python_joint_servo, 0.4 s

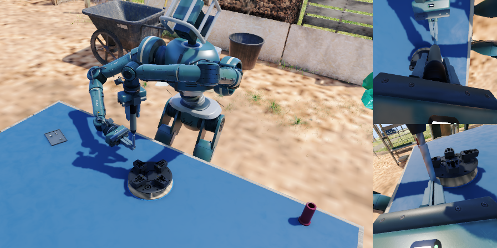R joints 45 53 -79 96 -21 38 -111, 415 -72 80, 9 98 -20, 100 -9 0, 1. L joints 115 3 -104 86 -64 81 -37, 416 -61 259, 0 0 -100, -91 41 0, 35. Torso joints 366. Base. Camera 1268 615 980, -74 -36 -57, -48 87 7
right.servo_j([0.788, 0.922, -1.381, 1.683, -0.363, 0.660, -1.930])
right.gripper.move(0.001)
left.servo_j([2.002, 0.054, -1.809, 1.499, -1.122, 1.409, -0.639])
left.gripper.move(0.035)
torso.move(0.366)
base.move(0.000, 0.000, 0.000)

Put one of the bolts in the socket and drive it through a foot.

right.servo_j([0.731, 0.904, -1.331, 1.651, -0.316, 0.701, -1.996])
right.gripper.move(0.000)
left.servo_j([1.997, 0.051, -1.815, 1.504, -1.129, 1.403, -0.633])
left.gripper.move(0.000)
